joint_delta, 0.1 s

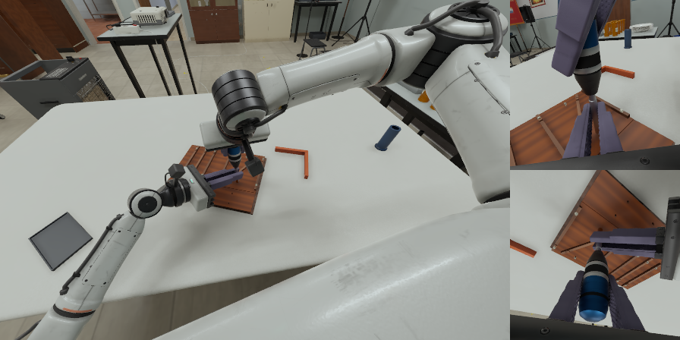R joints 104 30 -100 119 -114 84 -84, 494 -89 159, 55 -3 -84, 7 100 1, 37. L joints 24 20 -40 101 69 -45 140, 483 -89 66, 31 -89 -34, -95 -32 -1, 11. Torso joints 287. Base. Head -20 50. Camera 142 -26 492, 60 -22 -77, -34 -94 0

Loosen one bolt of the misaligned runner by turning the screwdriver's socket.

R500485502491506520529490 L502500500501495497508489 B500500500
